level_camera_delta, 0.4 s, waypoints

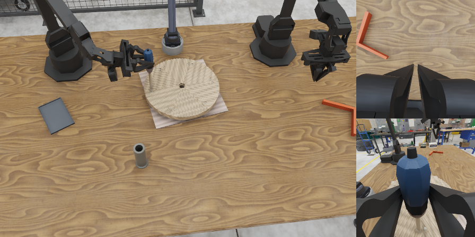R -84 784 760, 92 34 18, 19 0 -98, 31. L 505 787 692, 2 100 -10, -99 1 -10, 6. Camera 1744, 2 84 55, 100 -2 0

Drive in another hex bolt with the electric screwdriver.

R498501503499500500490 L500500500500500500501
